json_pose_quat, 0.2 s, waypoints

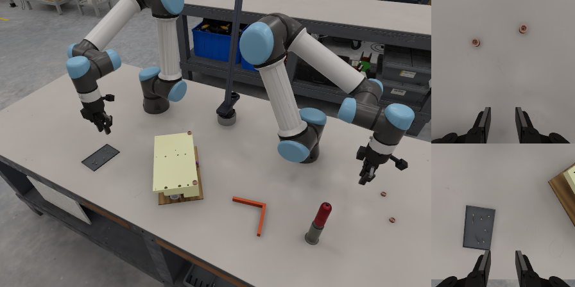R 490 -332 202, 1 0 -100, 0 100 0, 34. L 227 661 137, 1 -1 -100, 100 4 1, 34. Camera 1020 484 911, -63 -35 -69, -46 89 -2
{"right": {"position": [0.490, -0.332, 0.202], "rotation": [0.003, -0.002, 1.000, 0.001], "gripper": 0.034}, "left": {"position": [0.227, 0.661, 0.137], "rotation": [0.006, 0.692, 0.722, -0.001], "gripper": 0.034}}

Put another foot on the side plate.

{"left": {"position": [0.201, 0.702, 0.111], "rotation": [-0.002, 0.673, 0.739, 0.000], "gripper": 0.033}}
